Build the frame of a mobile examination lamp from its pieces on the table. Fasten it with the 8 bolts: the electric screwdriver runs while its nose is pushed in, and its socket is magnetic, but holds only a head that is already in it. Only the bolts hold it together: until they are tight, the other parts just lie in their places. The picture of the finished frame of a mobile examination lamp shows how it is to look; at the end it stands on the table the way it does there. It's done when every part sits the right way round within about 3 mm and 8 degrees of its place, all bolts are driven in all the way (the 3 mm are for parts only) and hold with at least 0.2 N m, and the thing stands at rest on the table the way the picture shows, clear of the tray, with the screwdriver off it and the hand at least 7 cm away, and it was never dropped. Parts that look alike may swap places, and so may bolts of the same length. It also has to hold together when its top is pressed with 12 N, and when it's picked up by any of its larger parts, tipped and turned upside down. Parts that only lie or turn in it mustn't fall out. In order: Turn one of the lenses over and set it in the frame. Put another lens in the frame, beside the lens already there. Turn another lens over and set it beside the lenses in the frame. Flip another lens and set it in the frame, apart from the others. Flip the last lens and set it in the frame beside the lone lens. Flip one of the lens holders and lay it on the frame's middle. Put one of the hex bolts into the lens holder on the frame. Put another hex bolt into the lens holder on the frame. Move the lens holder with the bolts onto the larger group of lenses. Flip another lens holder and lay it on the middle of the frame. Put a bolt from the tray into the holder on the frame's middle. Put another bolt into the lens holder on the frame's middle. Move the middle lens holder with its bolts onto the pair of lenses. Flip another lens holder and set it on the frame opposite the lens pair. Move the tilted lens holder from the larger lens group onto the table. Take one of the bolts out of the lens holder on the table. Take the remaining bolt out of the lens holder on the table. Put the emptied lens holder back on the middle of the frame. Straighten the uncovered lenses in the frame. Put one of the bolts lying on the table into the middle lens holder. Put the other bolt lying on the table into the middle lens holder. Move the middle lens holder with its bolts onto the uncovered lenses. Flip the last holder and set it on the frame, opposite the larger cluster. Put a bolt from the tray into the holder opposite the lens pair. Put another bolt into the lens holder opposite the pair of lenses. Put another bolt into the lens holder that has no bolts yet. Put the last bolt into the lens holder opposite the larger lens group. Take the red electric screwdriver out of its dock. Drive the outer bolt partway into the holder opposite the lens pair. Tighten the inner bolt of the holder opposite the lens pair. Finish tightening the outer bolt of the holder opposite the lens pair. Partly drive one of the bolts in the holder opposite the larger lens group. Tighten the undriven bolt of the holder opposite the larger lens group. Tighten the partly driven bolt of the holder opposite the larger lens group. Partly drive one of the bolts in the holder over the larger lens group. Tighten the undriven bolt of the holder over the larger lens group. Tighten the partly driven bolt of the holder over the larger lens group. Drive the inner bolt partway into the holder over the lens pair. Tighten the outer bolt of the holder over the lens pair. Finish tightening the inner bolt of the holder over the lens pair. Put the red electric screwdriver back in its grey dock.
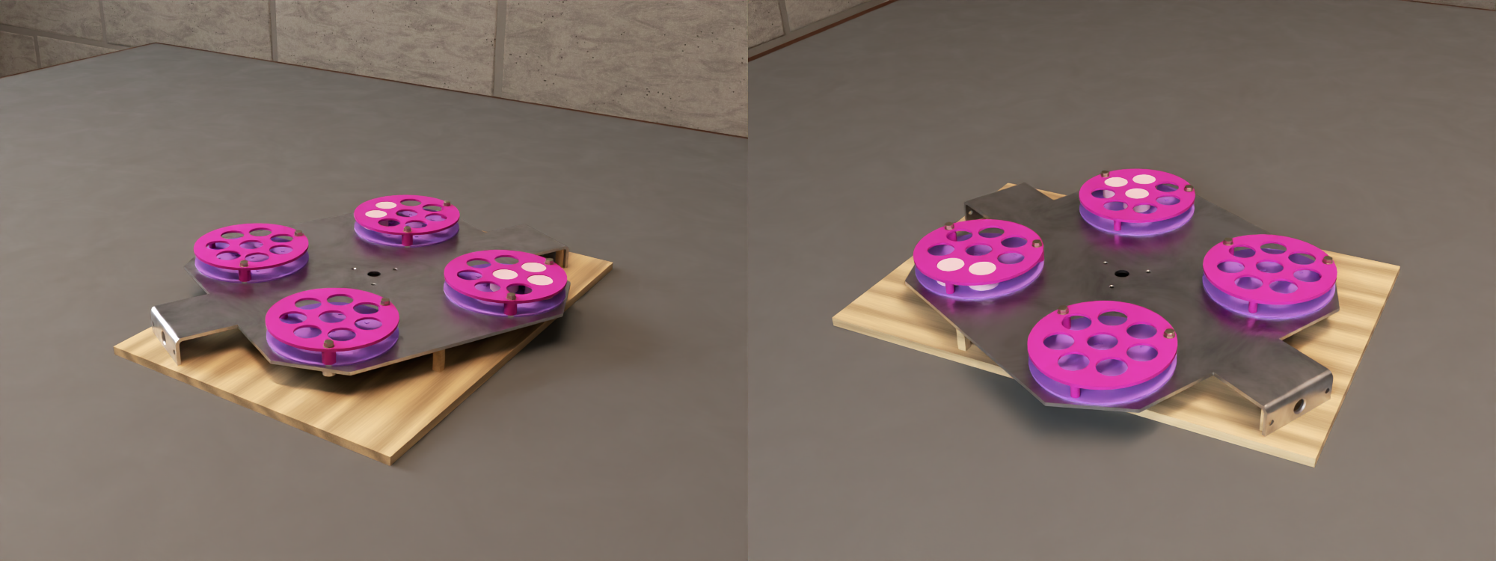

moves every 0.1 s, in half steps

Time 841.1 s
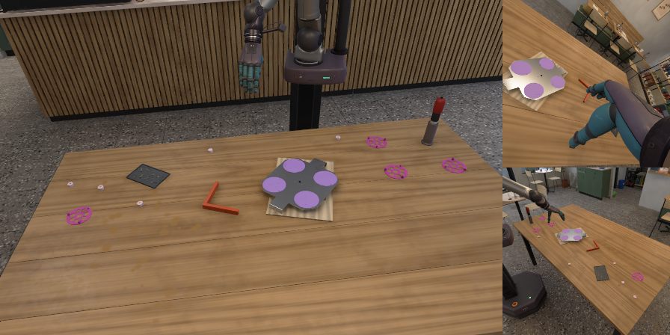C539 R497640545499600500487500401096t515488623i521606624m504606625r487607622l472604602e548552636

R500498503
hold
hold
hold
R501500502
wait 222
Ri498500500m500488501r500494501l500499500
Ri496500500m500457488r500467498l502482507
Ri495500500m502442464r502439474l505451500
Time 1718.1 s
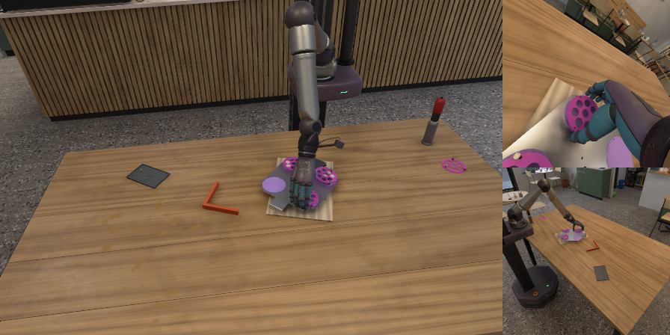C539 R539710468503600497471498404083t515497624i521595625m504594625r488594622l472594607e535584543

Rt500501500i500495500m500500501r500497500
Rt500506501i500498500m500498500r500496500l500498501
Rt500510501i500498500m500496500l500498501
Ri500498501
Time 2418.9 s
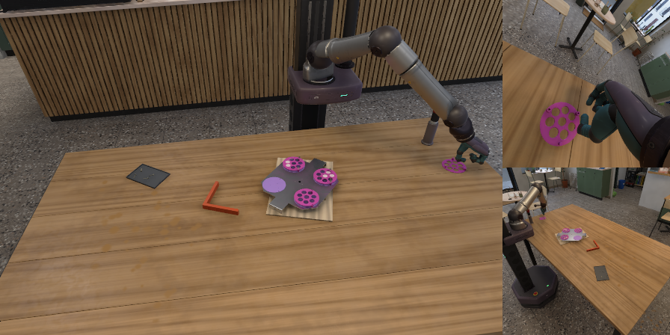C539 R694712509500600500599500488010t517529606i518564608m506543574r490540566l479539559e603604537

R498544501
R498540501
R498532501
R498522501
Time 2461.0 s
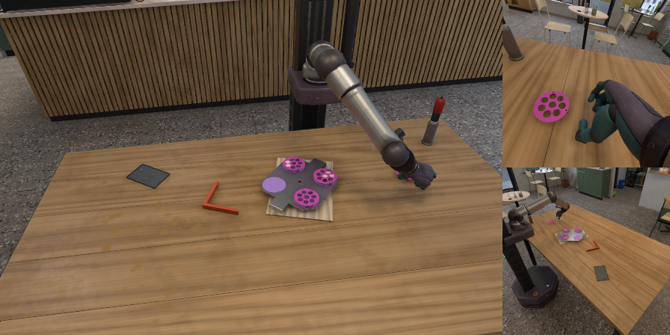C539 R635709485506591542599500485025t517519606i516574607m507543574r490540566l479539560e558616523

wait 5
R498498501
hold
hold
hold
hold
Rt500499502i500502504m499500502
Rt502493511i500511513m499503517r500497508l500499503
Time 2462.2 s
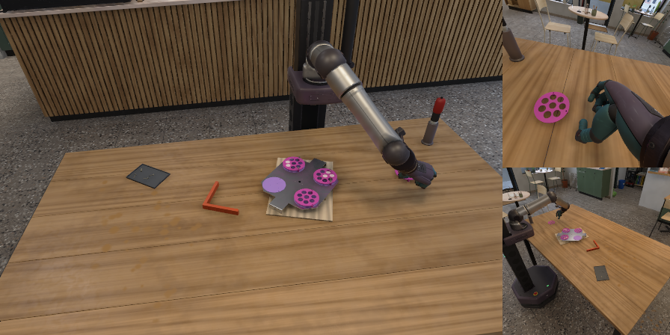C539 R635709485506590542599500486025t517519606i516574608m507543574r490540566l479539560e558615523

Rt501482517i501522517m498522541r499505533l501497518
Rt498474513i503523511m498544544r496533552l498517542
Rt499478505i505517502m499553530r499561543l492552542
Rt499487500i504507499m500539510r498554520l490563520
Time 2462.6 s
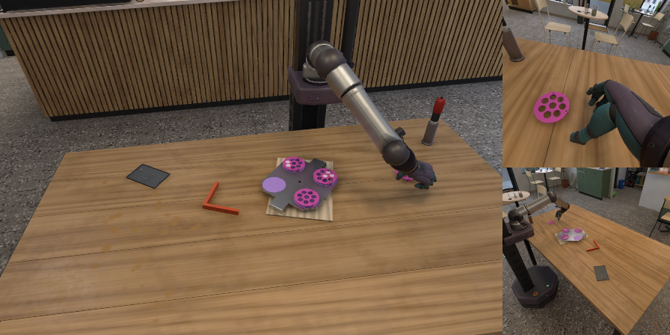C539 R635709485506590542599500486077t516496624i518601625m504575622r489558614l478546596e558615523

Rt499495499i502503499m500521500r499529502l495542500
Rr500514498l500519494
Ri500501500
Rm500501500r500505499l501503498
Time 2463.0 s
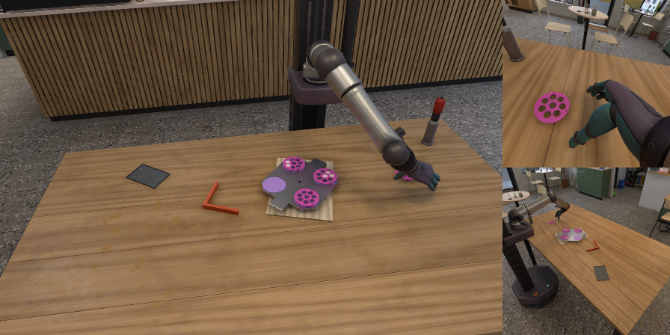C539 R635709485506590542599500486096t515488623i521606624m504606625r488605622l472602604e558615523

hold
hold
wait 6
R499498506497500500500
R499498513494500502500t500502500i500498500m500498500r500498500l499502499
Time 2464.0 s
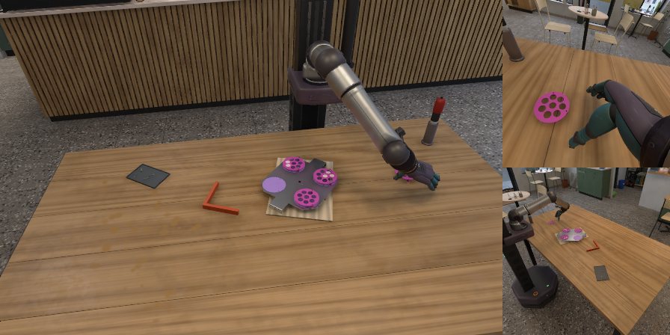C539 R635709486506591542599500486096t515488623i521606624m504606625r487607622l473602604e558615523

R502498526488500501500t500504501i500498501
R503498538482498503500t500509502i500495501m500497500r500499500
R507498554474498502500t500506502i500497501
R509498567468498503500t500502501r500499500l500499501
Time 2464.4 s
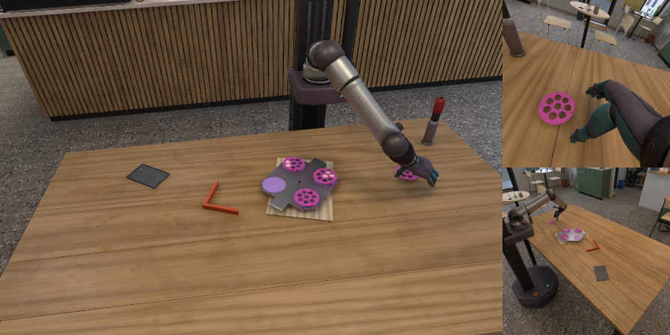C539 R636709491505594532599500486092t515495625i521601625m504603625r488605622l472603603e556610525

R509500577462498503500t500497499m500499500r500497500l500498501
R507500581461498504500m500498500
R507500574464498504500m500499500
R505500565468498503500
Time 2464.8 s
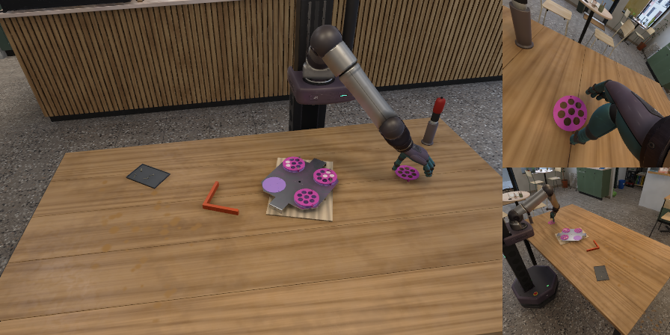C539 R638709502502599513599499487094t515492624i521601626m504602625r488602622l472601604e554599530

R505500551477498502500
R503500538483498500500
R499500523490500500500
R498498511
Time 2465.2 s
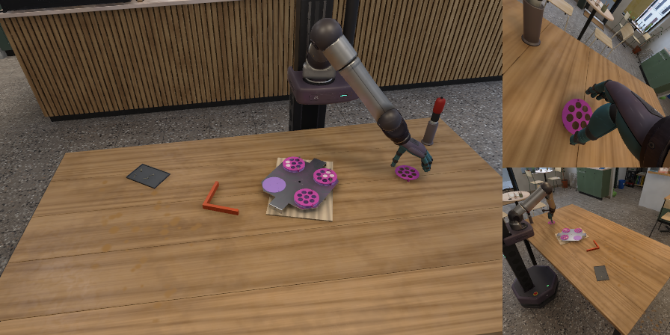C539 R638710507502600503599499488094t515492624i521601626m504602625r488602622l472601604e554595532

R499498506
hold
hold
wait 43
R498502501
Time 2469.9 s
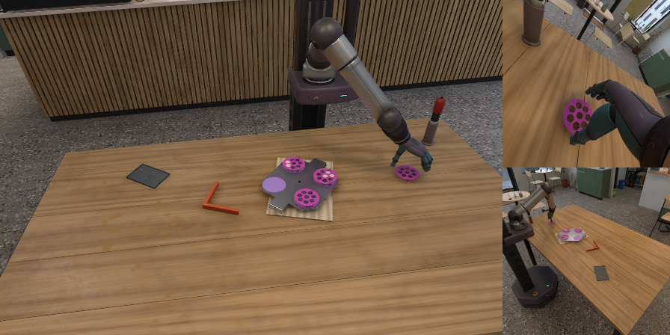C539 R638710508502600503599499488094t515492624i521601626m504602625r488602622l472601604e554595533

R498508501
R498516501
R498524501
R498526501
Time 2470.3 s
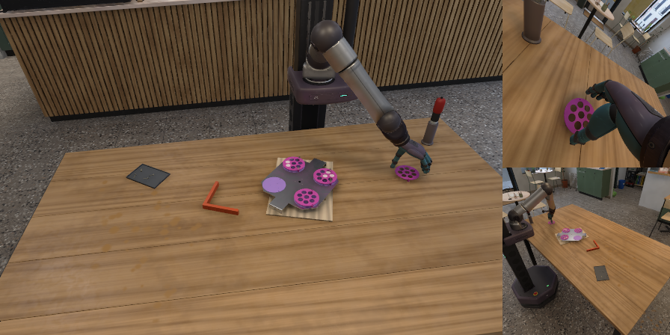C539 R638712507502600503599499488094t515492624i521601626m504602625r488602622l472601604e554596532

R498528501
R498524501
R498520501
hold
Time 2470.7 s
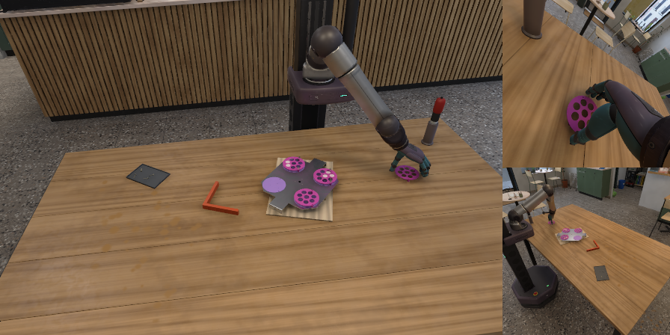C539 R638716507502600503599499488094t515492624i521601626m504602625r488602622l472601604e554600530

R498508501
hold
hold
hold
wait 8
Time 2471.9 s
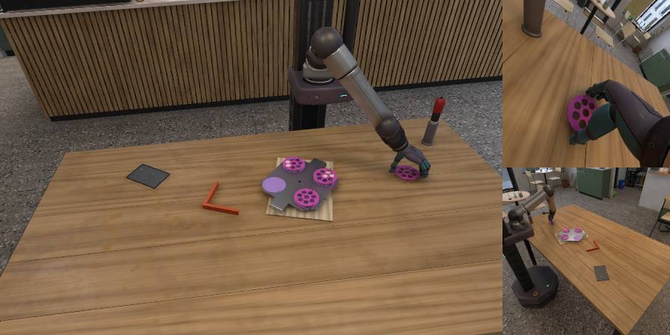C539 R638717507502600503599499488094t515492624i521601626m504602625r488602622l472601604e554601529

Rt500507500i500492500m500491500r500492500l501497501
Ri500489500m500489500r500489500l501495503
Rt500506500m500495500r500495500
Ri500502499r500495500l500493503
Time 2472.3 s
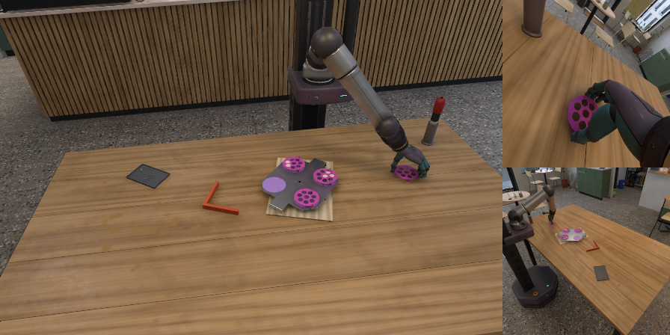C539 R638717507502600503599499488082t515497624i521593625m504594625r488593622l473596606e554601529

Rt500508501i500501500m500499500
Rt500510501i500498500m500498500
Rt500508501i500496501m500497500
Rt499509501i500495501m500495500l500498501
hold
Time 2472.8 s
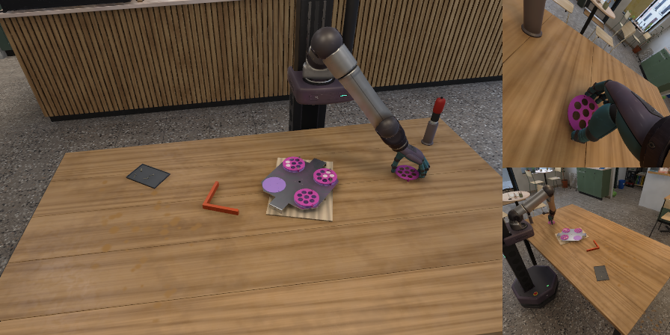C539 R638717507502600503599499488081t516499624i521594625m504595625r488591622l472591608e554601529

hold
hold
Rt500509501
hold
hold
Ri499496500
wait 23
Ri500496501
hold
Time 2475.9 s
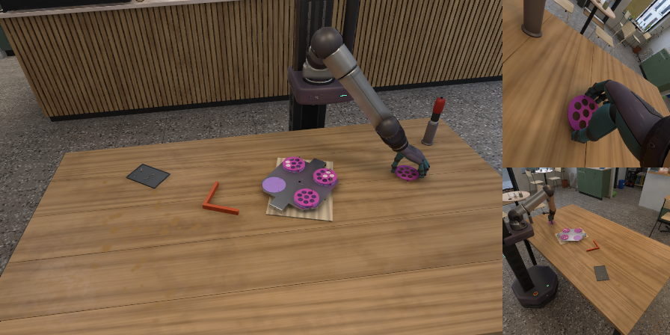C539 R638717507502600503599499488080t515499624i521594626m504595625r488591622l472590609e554601529

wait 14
Rm501495500
hold
hold
Rt501508501
hold
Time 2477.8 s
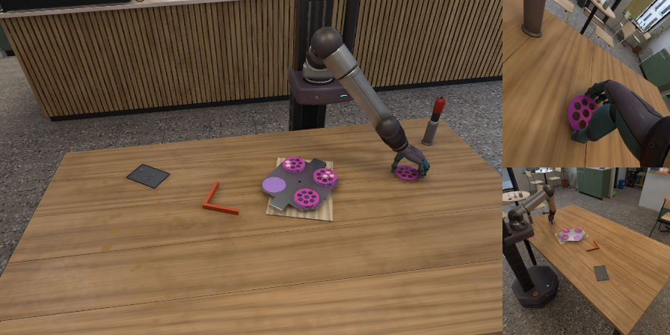C539 R638717507502600503599499488080t516499624i521593626m504595625r488590622l472590609e554601529

Rm500496500
Rt500509501i499496500
R498496501r500499500
R498490501
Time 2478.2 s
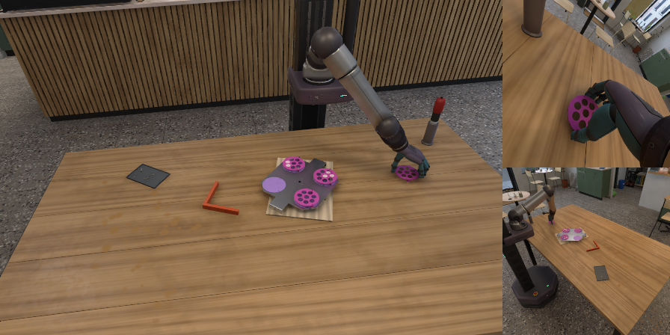C539 R638717507502600503599499488080t516499624i521593625m504595625r488590622l472590609e554601529

R496482501
R493476497500498500500
R483468490t499509500
R470462482500496500500
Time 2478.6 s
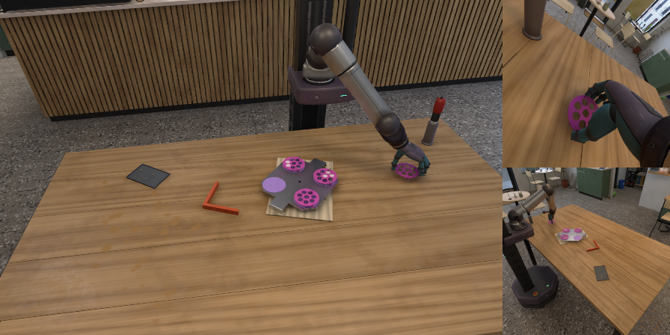C539 R637713507501600503599499488080t516499624i521593625m504595625r487590621l472590609e554598530

R452460468500492500500
R435460458500490500500i500496501
R421464449500488500500
R409468442500488500500
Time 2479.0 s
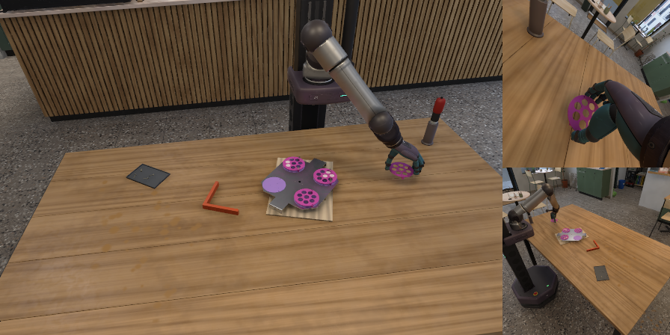C539 R629708501501600503600499493080t515499624i521593626m504595625r487590621l472590609e546596533

R399472442500486500500e439504515
R393476444500484500500
R388478448500484500500
R388480451500484500500
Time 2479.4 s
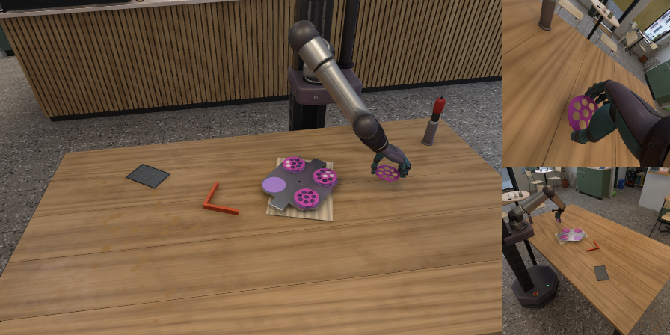C539 R611704491501600503600499502080t515499624i521593626m504595625r487590621l472590609e537597536

R384480456500486500500
R382482460500486500500
R381484465500486500500
R380486471500484500500
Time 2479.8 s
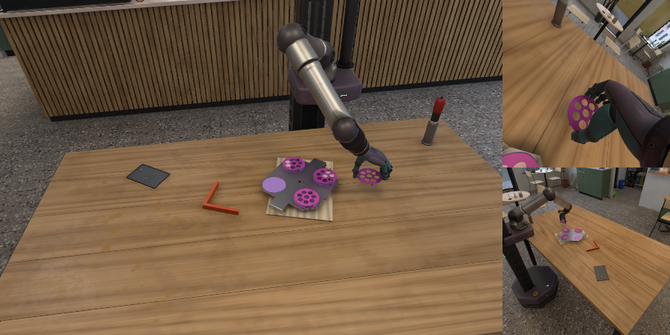C539 R592701485501600503600499510080t515499624i521593626m504595625r487590621l472590609e528599538

R380490474500484500500
R378492478498484501500
R377492480498486501500
R376494486500486500500
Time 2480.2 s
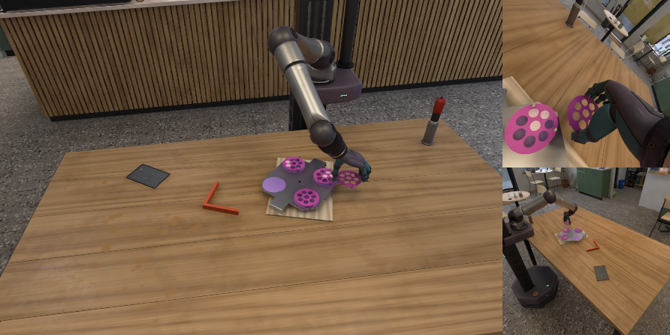C539 R576700482501600502598499517080t515499624i521593626m504595625r487590621l472590609e520602541

R376494493500486500500
R377496498500484500500
R378498502500484500500t499509501
R377502508500484500500
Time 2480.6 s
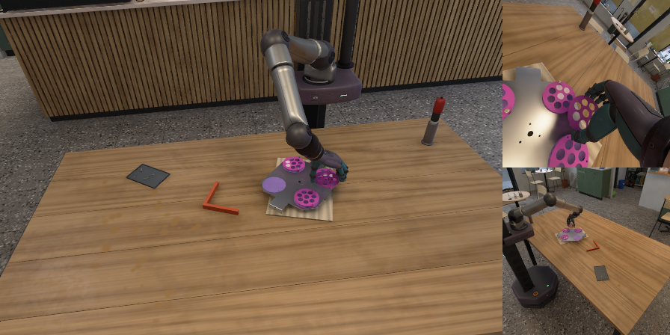C539 R554700481501600502596498526080t515499624i521593626m504595625r487590621l472590609e514605544

R378504512500486500500
R379506516498486501500t500509501
R382508521498486501500
R384508524500486500500
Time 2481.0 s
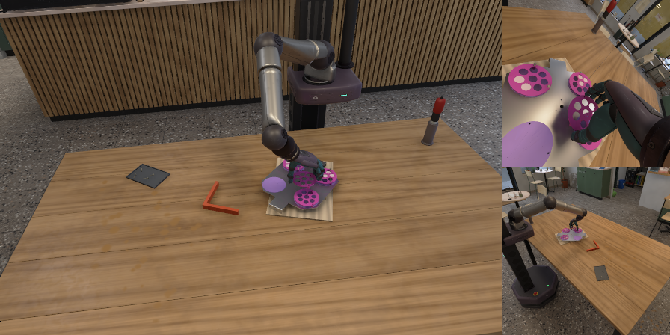C539 R535701483501600502594499534080t515499624i521593626m504595625r487590621l472590609e509608547

R388512529500486500500
R390514533500486500500
R402514532500486500500
R417514528501488502500
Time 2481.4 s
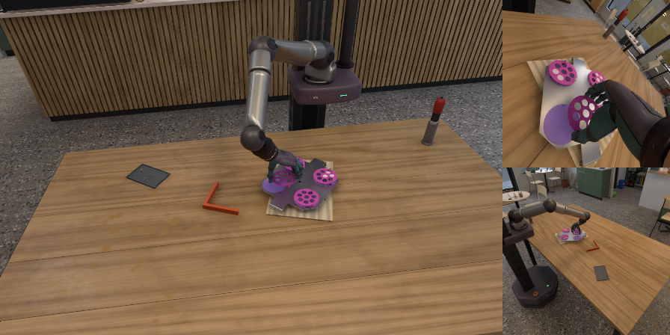C539 R518703488501600502591498541080t515499624i521593626m504595625r487590621l472590609e504612550

R438512523
R456508517500494503500
R475504510
Rt501509501
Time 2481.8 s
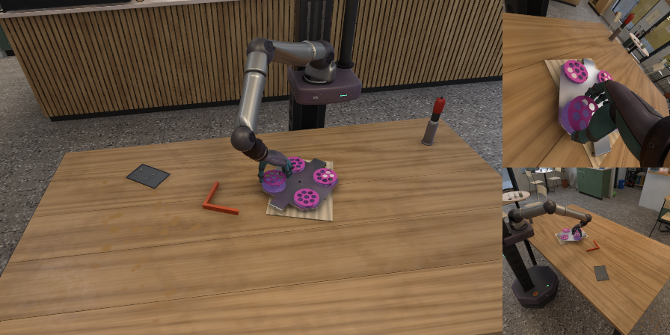C539 R511704490500600502590499544080t515499624i521593626m504595625r487590621l472590609e502614551

R498500504
hold
Rt500509501
R501498502
Rt499509501
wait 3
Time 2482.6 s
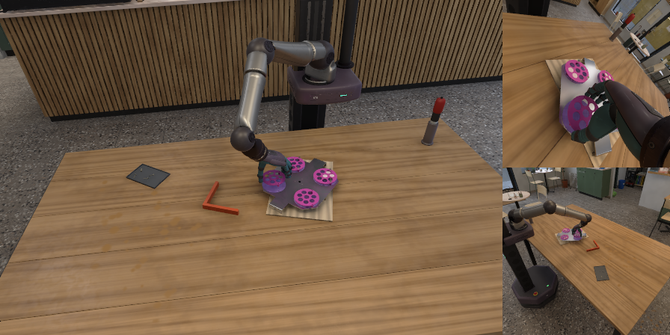C539 R510705490500600502590499544080t515499624i521593626m504595625r487590621l472590609e502614551

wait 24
Ri500496500
hold
hold
hold
Rt500509501
hold
hold
hold
hold
hold
Rm500496500
hold
hold
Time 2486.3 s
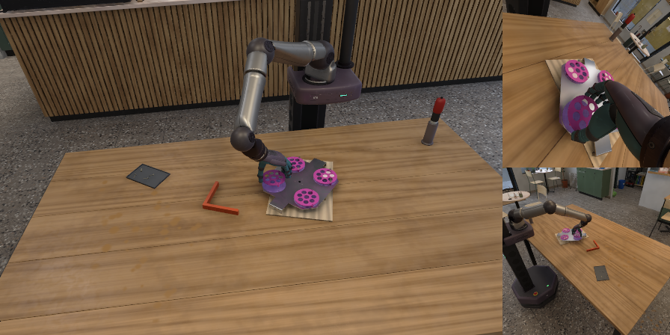C539 R510705490500600502590499544080t515499624i521593626m504594625r487590621l472590609e502614551

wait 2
R501504502
R501510502502500499500
R502520503
R502524503
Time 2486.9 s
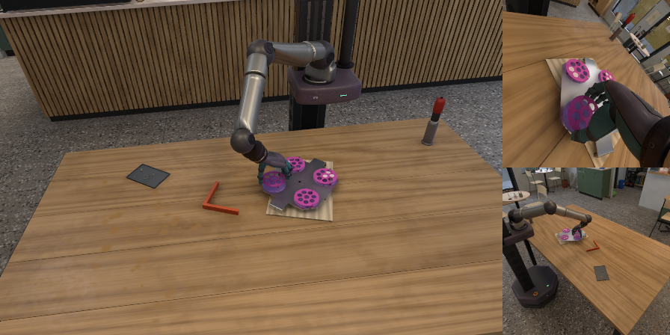C539 R511707491501600503590498544080t515499624i521593626m504594625r487590621l472590609e502615550

R502524503
R501518502
R501514502
hold
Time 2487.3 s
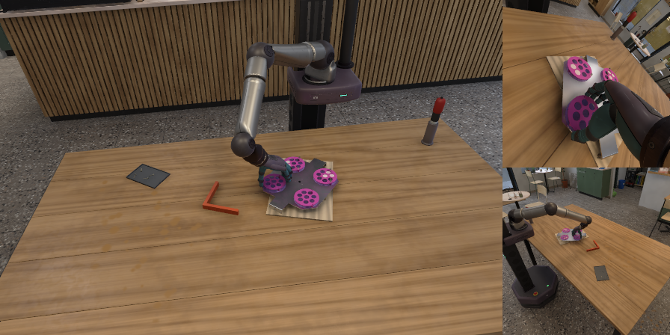C539 R511709491501600503590498544080t515499624i521593626m504594625r487590621l472590609e502617550

hold
hold
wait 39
R501502502
hold
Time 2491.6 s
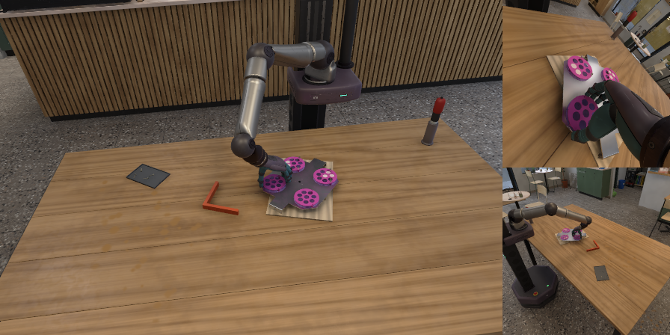C539 R511710491501600503590498544080t515499624i521593626m504594625r487590621l472590609e502618549

hold
hold
hold
hold
